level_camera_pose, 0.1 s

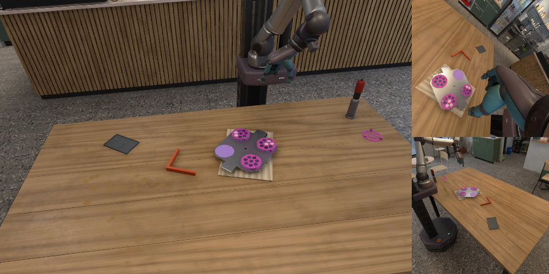R 240 518 975, -1 100 4, -100 -1 8, 57, tips 15 -2 124, 15 97 126, 6 44 75, -10 41 66, -21 39 60. Base. Camera 877, -3 62 78, 100 4 0
R560630494499600504400499508057t500500500i500500500m500500500r500500500l500500500 B500500500

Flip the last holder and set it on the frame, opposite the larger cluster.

R565633492500600510400500494042t500512490i501493499
